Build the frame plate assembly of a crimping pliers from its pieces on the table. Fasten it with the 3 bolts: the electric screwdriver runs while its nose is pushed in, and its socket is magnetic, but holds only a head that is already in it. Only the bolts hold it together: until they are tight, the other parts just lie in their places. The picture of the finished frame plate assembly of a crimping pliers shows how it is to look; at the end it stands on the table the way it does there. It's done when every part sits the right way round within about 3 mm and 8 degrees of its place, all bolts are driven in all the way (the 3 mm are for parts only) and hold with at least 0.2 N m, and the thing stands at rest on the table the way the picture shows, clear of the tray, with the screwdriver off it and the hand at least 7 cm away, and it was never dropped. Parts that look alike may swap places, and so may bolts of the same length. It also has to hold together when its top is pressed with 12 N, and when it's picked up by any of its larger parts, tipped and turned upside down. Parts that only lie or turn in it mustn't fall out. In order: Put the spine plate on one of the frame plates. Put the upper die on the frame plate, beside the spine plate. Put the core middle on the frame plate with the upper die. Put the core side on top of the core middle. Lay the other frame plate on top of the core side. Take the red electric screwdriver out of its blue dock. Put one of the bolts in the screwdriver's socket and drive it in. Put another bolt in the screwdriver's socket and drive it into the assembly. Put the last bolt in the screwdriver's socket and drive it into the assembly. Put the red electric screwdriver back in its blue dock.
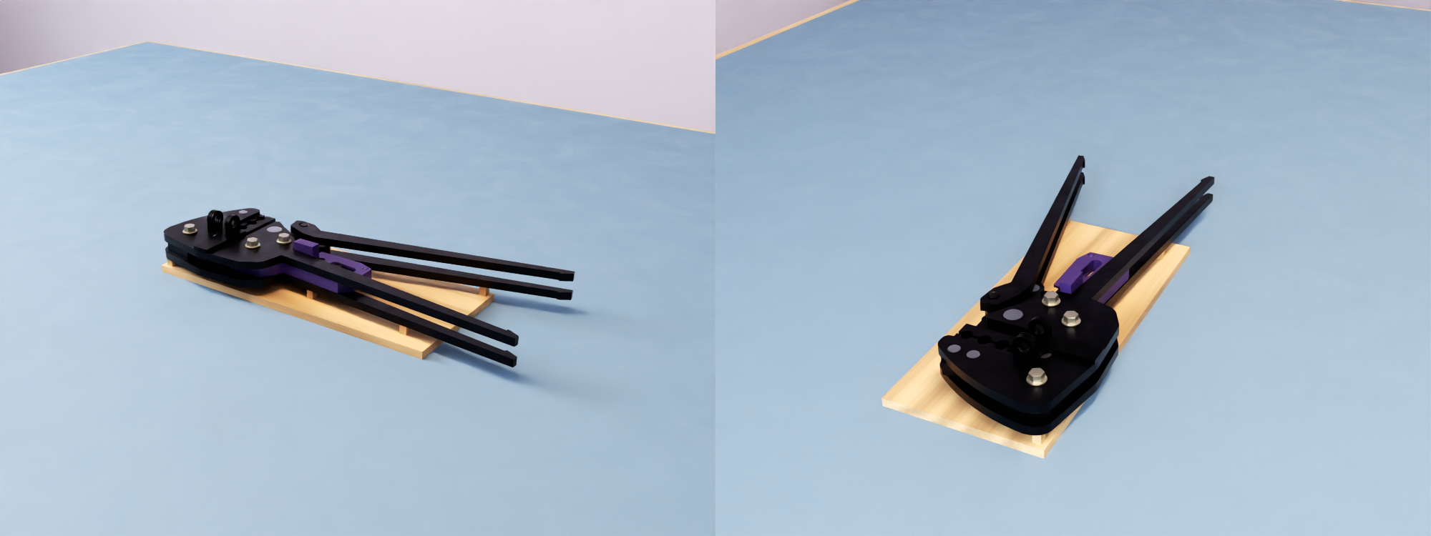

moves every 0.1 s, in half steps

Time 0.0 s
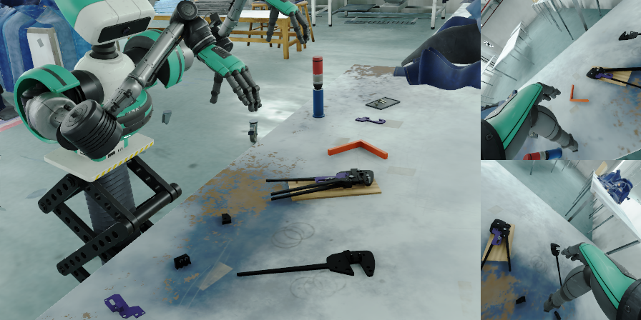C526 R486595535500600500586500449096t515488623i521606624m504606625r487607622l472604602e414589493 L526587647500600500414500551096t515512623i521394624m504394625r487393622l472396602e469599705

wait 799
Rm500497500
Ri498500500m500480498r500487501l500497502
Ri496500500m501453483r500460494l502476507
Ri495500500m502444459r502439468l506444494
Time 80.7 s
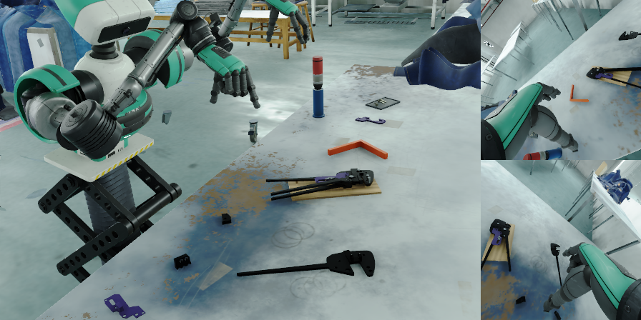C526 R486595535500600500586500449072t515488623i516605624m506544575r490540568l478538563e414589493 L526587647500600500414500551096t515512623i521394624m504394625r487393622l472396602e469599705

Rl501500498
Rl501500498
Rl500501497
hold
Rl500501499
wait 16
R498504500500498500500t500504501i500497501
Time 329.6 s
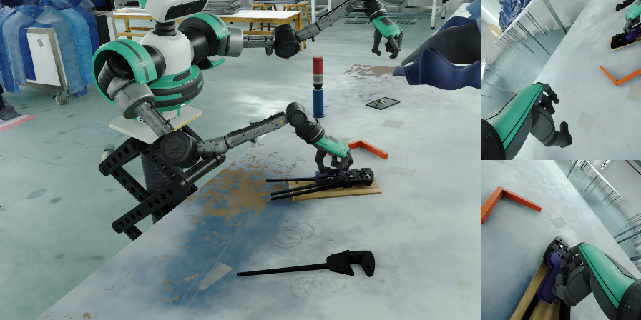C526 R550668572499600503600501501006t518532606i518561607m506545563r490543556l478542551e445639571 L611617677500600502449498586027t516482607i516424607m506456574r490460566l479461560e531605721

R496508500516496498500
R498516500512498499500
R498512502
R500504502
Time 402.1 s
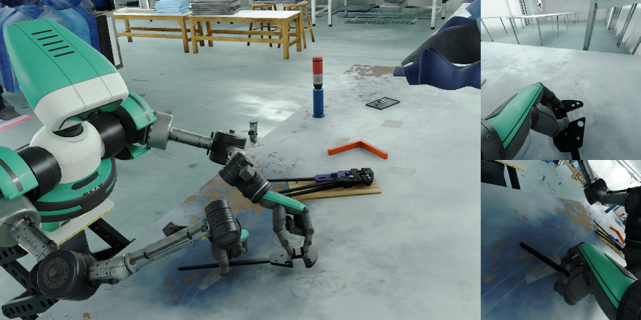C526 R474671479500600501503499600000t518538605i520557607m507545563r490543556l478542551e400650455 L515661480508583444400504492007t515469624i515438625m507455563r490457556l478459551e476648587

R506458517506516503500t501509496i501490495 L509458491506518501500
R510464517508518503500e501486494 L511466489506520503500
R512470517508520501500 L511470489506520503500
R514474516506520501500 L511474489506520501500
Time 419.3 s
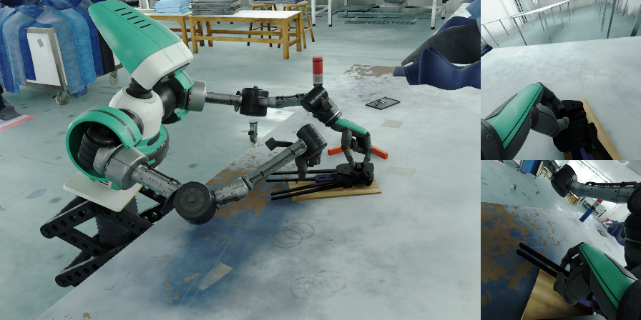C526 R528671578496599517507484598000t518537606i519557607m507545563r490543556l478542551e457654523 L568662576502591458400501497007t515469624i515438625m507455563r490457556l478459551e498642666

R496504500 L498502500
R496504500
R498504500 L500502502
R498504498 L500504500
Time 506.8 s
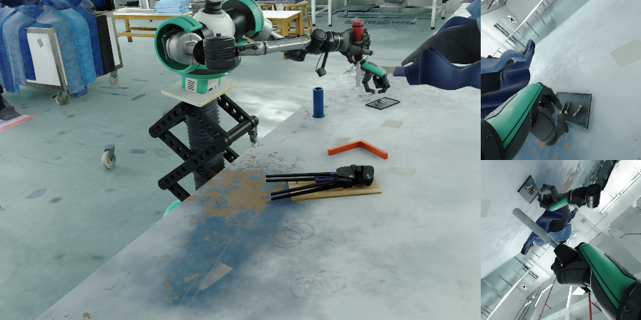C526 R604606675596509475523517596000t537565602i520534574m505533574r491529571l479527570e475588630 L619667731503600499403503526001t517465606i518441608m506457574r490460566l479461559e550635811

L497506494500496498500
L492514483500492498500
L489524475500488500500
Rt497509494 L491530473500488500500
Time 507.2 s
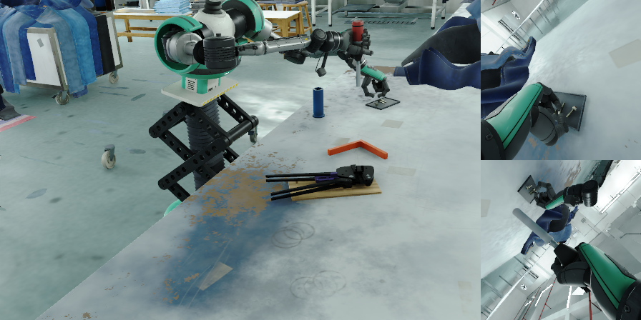C526 R604606675596509475523517596000t537565602i520534574m505533574r491529571l479527570e475588630 L618671727504600499402504519001t517465606i518441608m506457574r490460566l479461559e550637808

Ri500510477l497513477 L494530483500492500500
L495526493500496500500
L496520498
Rt497509495 L498514500
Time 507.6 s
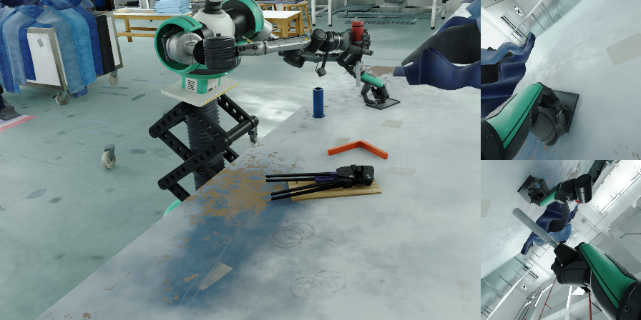C526 R604606675596509475523517596000t536565602i519534574m505533574r491529571l479527570e475588630 L617677726503600499401503517001t517465606i518441608m506457574r490460566l479461559e549640805

Rl498513476
L500502500
hold
Li500499500
Rm500508477
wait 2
L498500502
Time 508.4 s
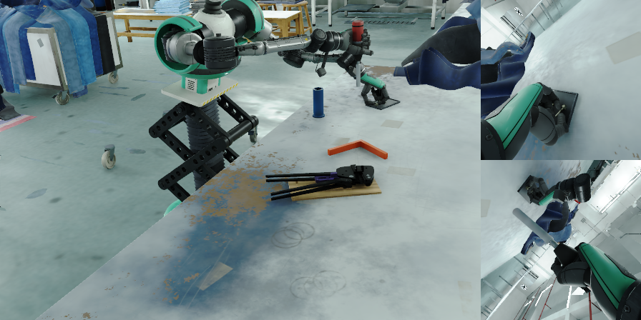C526 R604606675596509475523517596000t536564603i519534574m506533574r491529571l479527569e475588630 L617677726503600499401504517002t517465606i518440608m506457574r490460566l479461559e548640805

Rl498513476 L498502502t501501501
Rm499508477
Lt500499500i500501500
L500504500t500496498i500504498m500500498r500500499l500500499
Lt500493497i501507497m500500497r500500497l500500497
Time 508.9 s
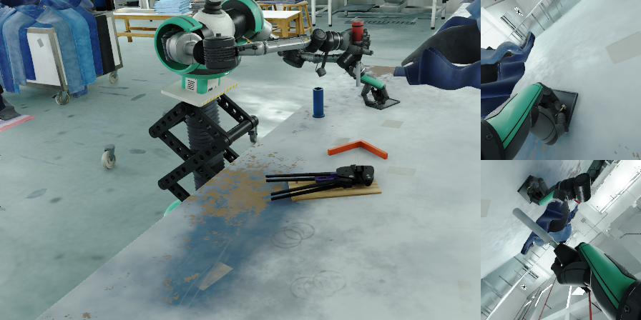C526 R603606675596509475523517596000t536564603i519534574m506533574r491529571l479527569e475588630 L617678726503600499401504517000t517464605i519443607m506457573r490460565l479461559e548640805

Lt501493497i501507497m500500497
Lt501494498m500500497r500500497l501500497
Rt498510494m498508477 Li501504498m500500497r500500497l501499498
Li501505498m500500497l501499498
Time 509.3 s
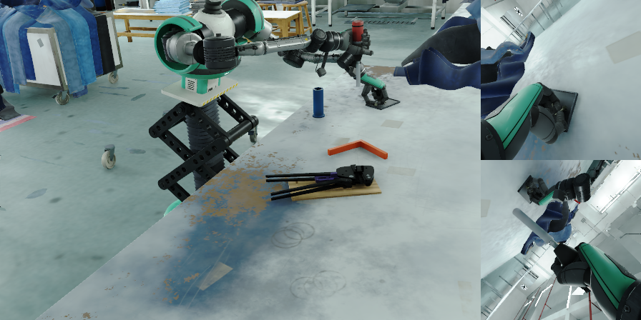C526 R603606675596509475523517596000t536564603i519534574m505533574r491529571l479527569e475588630 L617678726503600499401503517000t518460604i519445606m506457569r490460561l479460555e548640805

Lt501495498m500500497r500500497l500500498
Li501506497m500500497l500500498
Lm500500497r500499497l500500498
Lm500500497l500499498
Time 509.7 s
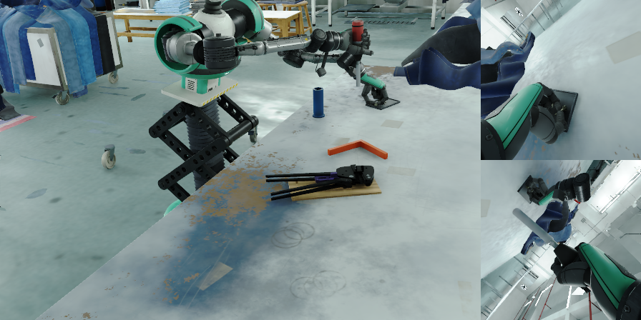C526 R603606675596509475523517596000t537564603i519534574m505533574r491529571l479527569e475588630 L617678726504600499401504517000t518460604i519445606m507457565r491460558l479460553e548640805

Lm500499498
Lm500499498r499499499
Ll500499499e476532479
Rt497510493 L498488502m500499499r499499499
L496472502r500499499
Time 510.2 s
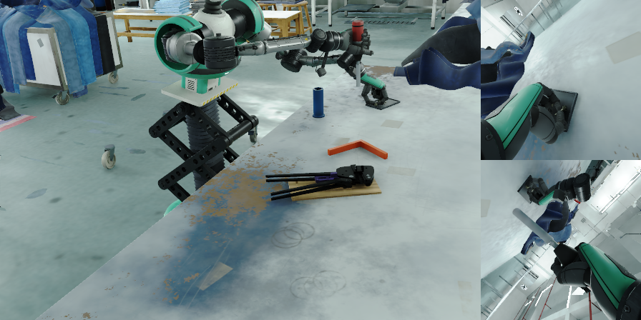C526 R604606675596509475523517596000t537564603i519534574m505533574r491529571l479527569e475588630 L617677726503600499401503517000t518460604i519445607m507456563r490459557l478459551e546644802

L500460500r500498499
Rm499508477 L500460500i501506497
L500470500
Rl499513476 L500486500
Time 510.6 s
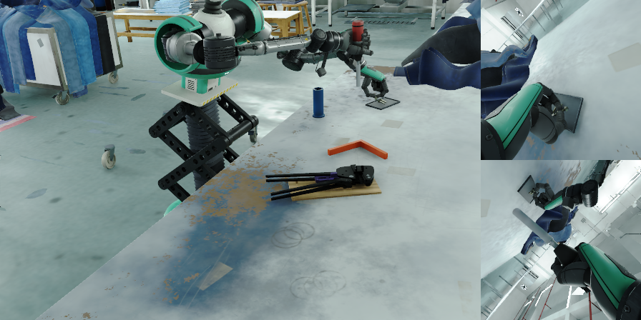C526 R604606675596509475523517596000t536565602i519534574m505533574r491529571l479527569e475588630 L617670726504600499401504517000t518460605i519446607m507455563r490457556l478458551e547642802

L500496500
hold
Rl498513476
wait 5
Li501506496
Rt497509494
hold
hold
Rt497509495 Lt500495498
hold
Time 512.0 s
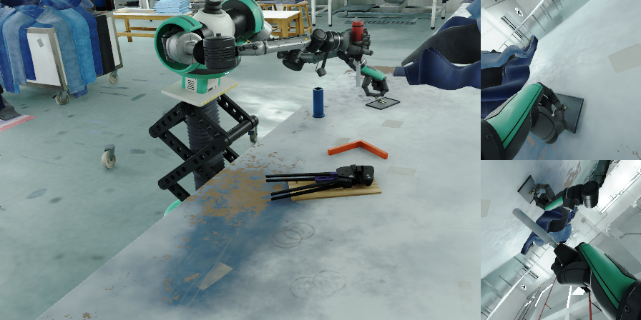C526 R604606675596509475523517596000t536565602i519534574m505533574r491529571l479527569e475588630 L617669726503600499401504517000t518460605i519446607m507455563r490457556l478458551e547642802

hold
hold
hold
Rl498513477
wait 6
Rt498510494
hold
hold
hold
hold
Lt501495499
Rt497510493m500508477
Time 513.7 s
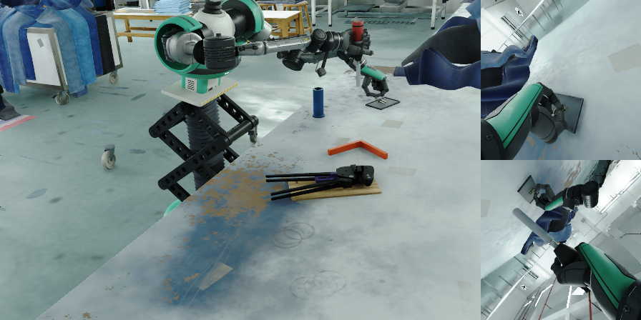C526 R604606675596509475523517596000t537564603i519534574m505533574r491529571l479527570e475588630 L617669726503600499401504517000t518460605i519446607m507455563r490457556l478458551e547642802

hold
L498496498498500502500t501491496i502510493m500500501
L495494493493498505500t502486491i504516488r500500501
R500498498502502502500 L489490487487498509500t502485490
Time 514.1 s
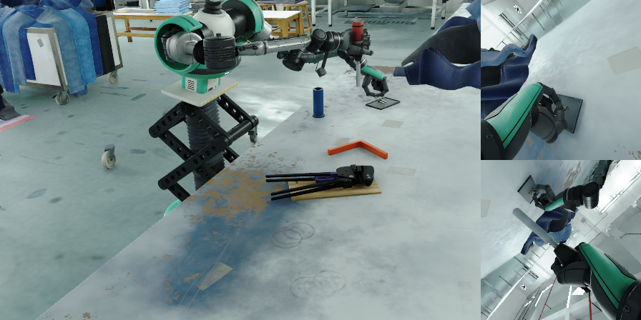C526 R604606675596509475523517596000t536565602i519534574m506533574r491529571l479527570e475588630 L616669725501600496401501516000t518459605i520446607m507455564r490457556l478458551e547642801

R501500492506506505500m499508477l497513476 L486488480478500514500t502484490i503518487r499500500
R504502484511510507500 L483486474472500517500m500500499r500500499
R507504477515516510500 L479486471470498519500i504517487
R511508471518522514500 L477486469467498520500
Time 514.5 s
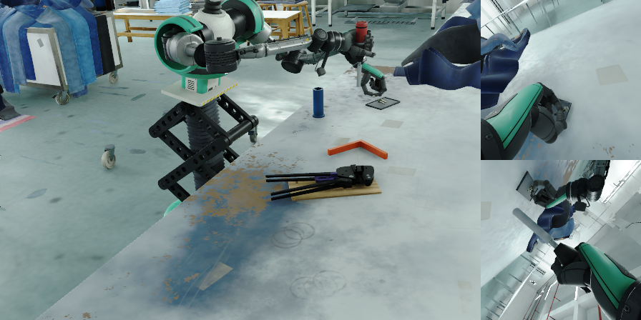C526 R605608671593516467531510594000t536565602i519534574m506533574r491529571l479527569e476591630 L612666718489596476402492516000t517459605i519446608m507455563r490457556l478458551e546644800

R512508469520524514500l498513476 L479486469467498520500
R512506467522526515500 L479486471467498520500
R512508467522526515500 L479486469467498520500
R512508467522526515500m498508477 L480486467467498520500i504517486
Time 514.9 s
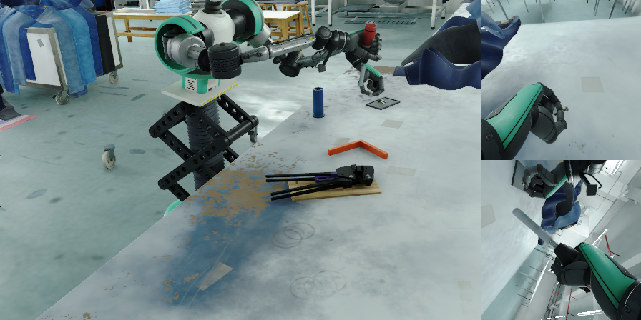C526 R608611663583532455548499588000t536565602i519534574m506533574r491529571l479527569e478596632 L607663710475585454403482517000t517459605i519446608m507455563r490457556l478458551e543648798

R512510465522524517500 L482490468467498520500
R512508465522524517500 L482490468467498520500
R512506467522526515500 L480490467467498520500
R512508467522526515500 L479490469467498520500
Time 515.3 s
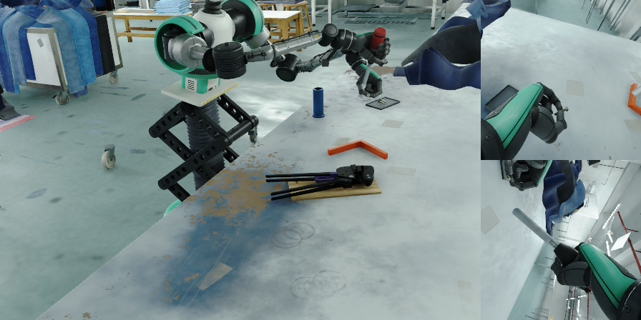C526 R610614655570549447564492577000t536565602i519534574m505533574r491529571l479527569e482596634 L603660703465567435407472522000t517459605i519446608m507455563r490457556l478458551e539651795

R512506467520524514500 L481492470468498518500
R512506467519522512500m499508477 L481494472472500517500t503484491
R509506471517518510500 L483496476476500515500
R506506479515516510500l499513477 L486496480478498514500
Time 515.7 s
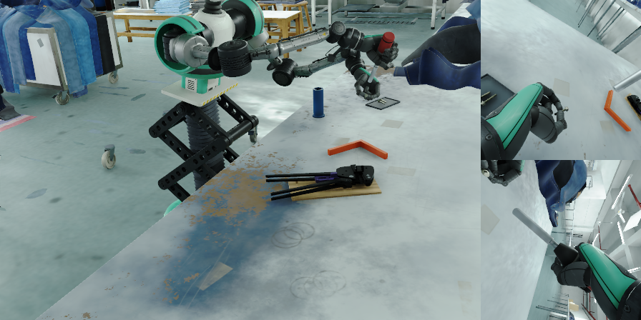C526 R612616649558560445574488566000t536565602i519534574m505533574r491529571l479527569e486596638 L599659697458550424410466527000t517459605i519446608m507455563r490457556l478458551e535655792

R506502483511512507500 L488498484483498510500
R503498490507508505500 L491498491489500507500
hold
R498498500 L498498500498500500500
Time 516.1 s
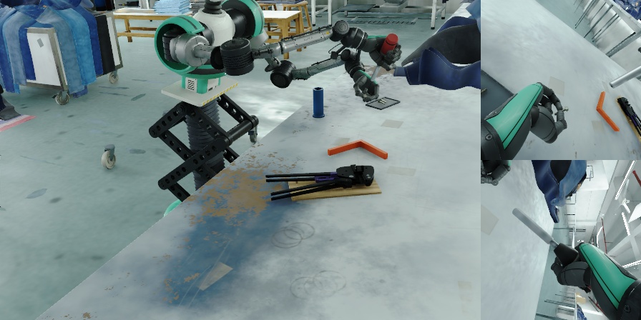C526 R613617646552565445579487560000t536565602i519534574m505533574r491529571l479527569e488595639 L598658694456541420412463530000t517459605i519446608m507455563r490457556l478458551e533657790

Rl498513477
hold
L500498500
Rm500508477
Ri501510477
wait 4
Rm499508477
hold
hold
Li504518485
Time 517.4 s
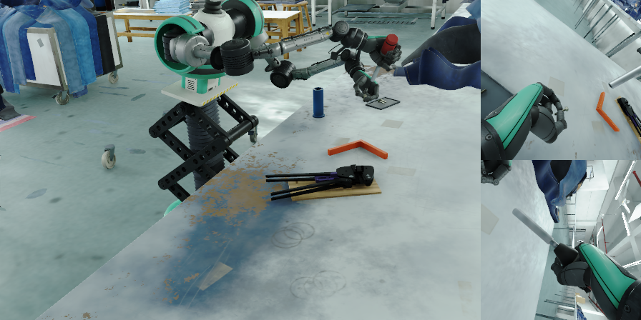C526 R613617646552565445579487560000t536565602i519534574m506533574r491529571l479527569e488595639 L598658694456541420412464530000t517459605i519446608m507455563r490457556l478458551e532657790

R497500506 L500498500500504504500
R498510516502496498500 L500500500499512512500
R497524528503492494500 L502498500499514512500
R493536540501490492500 L502498500499510506500t503485491
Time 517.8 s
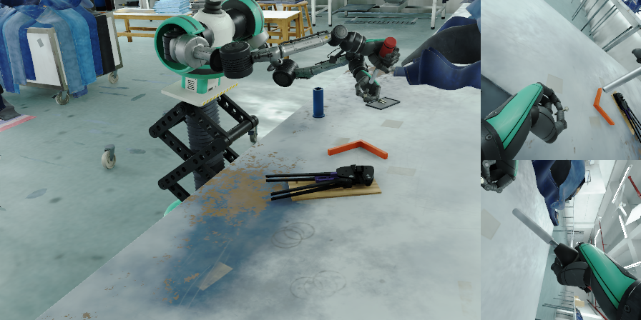C526 R613621650556564448576485563000t536565602i519534574m506533574r491529571l479527569e487598639 L598658694448537423417458536000t518459605i519446608m507455563r490457556l478458551e535655789

R493542543501490492500
R495542544503490492500
R498538538503490492500
R498530532501492494500
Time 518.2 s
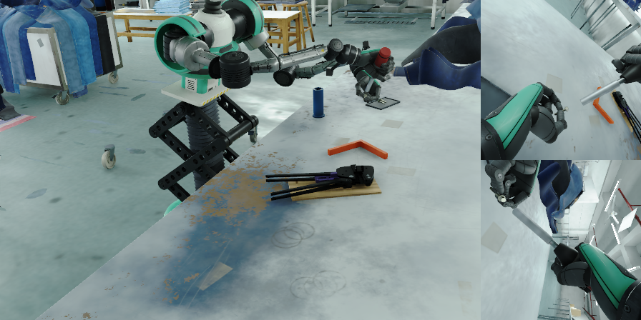C526 R613630658563561452570480568000t536565602i519534574m506533574r491529571l479527569e485605638 L598658694447537424417458537000t518459605i519446608m507455563r490457556l478458551e536655788

R497522524
R498516520502498498500
R498508514 L498498502
Rt497509495m499509478
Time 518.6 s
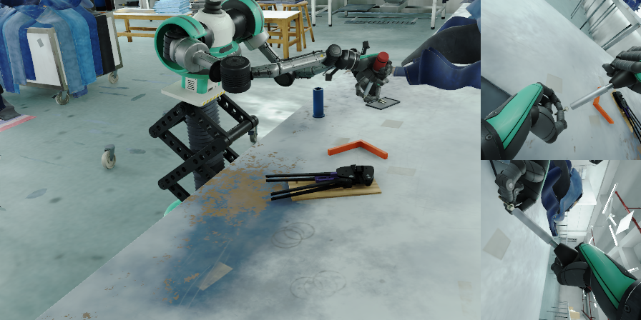C526 R613634662565560454569478569000t536565602i519534574m506533574r491529571l479527569e485609639 L598658694447537424417458537000t518459605i519446608m507455563r490457556l478458551e536655789

R498496502500500502500
L498496500
hold
Rt497510494
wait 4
Rt497510493
hold
Lt502485492
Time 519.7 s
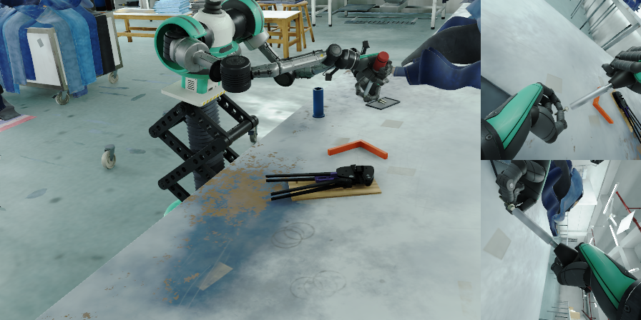C526 R613634662565560453569479569000t536564602i519534574m505533574r491529571l479527569e485609639 L597658694447537424417458537000t518459605i519446608m507455563r490457556l478458551e536655789

hold
hold
Lt503485492
hold
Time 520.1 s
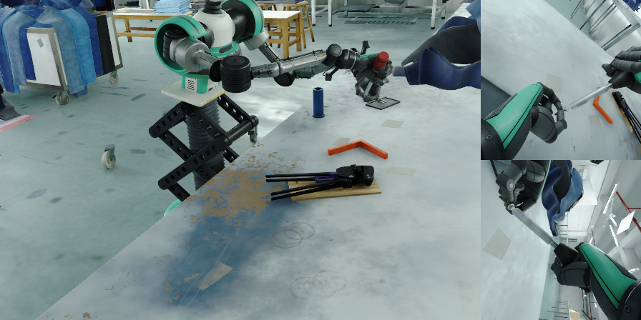C526 R613634662565560453569479569000t536565602i519534574m505533574r491529571l479527569e485609639 L597658694447537424417458537000t518459605i519446608m507455563r490457556l478458551e536655789

hold
hold
hold
Rl498513478
Li504518484
hold
hold
Rt498509494
hold
hold
hold
Rm499509479
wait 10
Rt497509495
hold
hold
hold
hold
hold
Lt503486493
hold
Rt497510494
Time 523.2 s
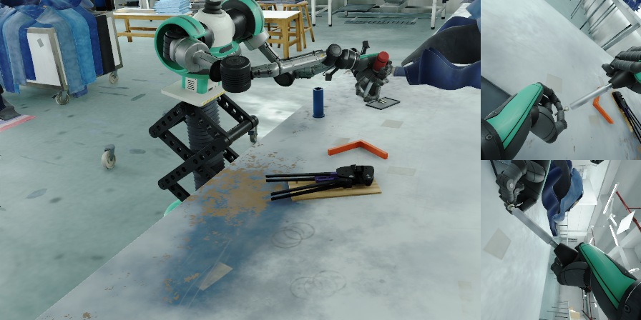C526 R613634662565560453569479569000t536564603i519534574m505533574r491529571l479527569e485609639 L597658694447537424417458537000t518459606i519446608m507455563r490457556l478458551e536655789

hold
hold
hold
hold
hold
Rt497510493
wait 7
Rl499514478
Rm500509479
hold
Li504518483
hold
Rm499509479l498513477
hold
hold
Rt498509494
hold
Rl498513478
hold
hold
hold
Rt497509495
hold
hold
hold
hold
hold
hold
L500498500500498502500
